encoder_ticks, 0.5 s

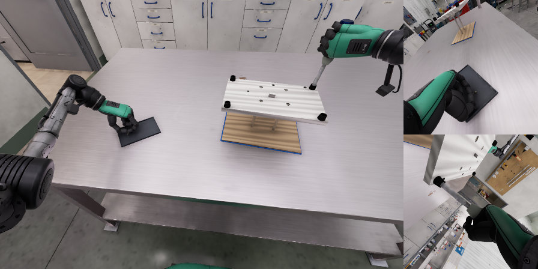R joints 55 32 -7 73 87 -57 -142, 742 -290 286, 99 7 -9, -8 98 -16, 0, tips 35 64 103, 20 39 66, 6 37 66, -9 33 61, -22 32 58. L joints 56 31 -11 45 69 -97 -79, 562 345 4, -17 -9 -98, -32 95 -3, 0, tips 18 -41 105, 19 -53 107, 7 -45 63, -10 -43 56, -22 -42 51. Torso joints 206. Base. Head 7 39. Camera 157 10 491, 65 9 -75, 11 -99 -2
2677,2410,1966,2880,3034,1403,430,0,35,64,103,20,39,66,6,37,66,-9,33,61,-22,32,58,2684,2402,1924,2558,2832,941,1149,0,18,-41,105,19,-53,107,7,-45,63,-10,-43,56,-22,-42,51,206,0,0,2048,2122,2492

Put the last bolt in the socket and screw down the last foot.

2696,2417,1958,2886,3023,1391,460,0,34,65,103,21,46,56,5,46,61,-10,42,56,-22,40,47,2706,2363,1949,2549,2857,889,1341,0,19,-45,103,20,-49,105,7,-45,63,-10,-44,55,-22,-42,51,206,0,0,2048,2122,2492
